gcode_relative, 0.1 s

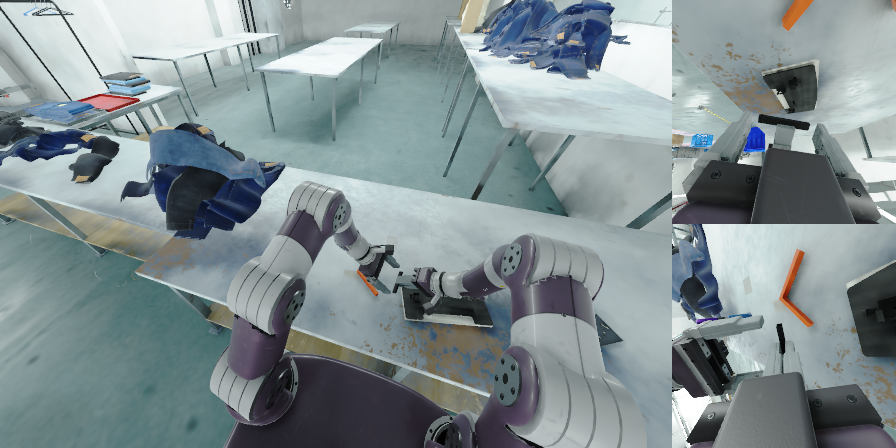R 460 -65 167, 24 70 -67, 5 -70 -71, 6. L 458 -27 176, 5 -69 -73, 97 -14 20, 88. Base. Camera 20 24 840, 67 22 -71, 31 -95 0

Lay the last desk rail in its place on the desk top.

T1 G91 G1 X2.7 Y-4.9 Z-2.7 A-0.6 B1.9 C-1.0 S0.3
T2 G91 G1 X0.1 Y15.5 Z-0.9 A3.4 B0.2 C0.0 S87.9
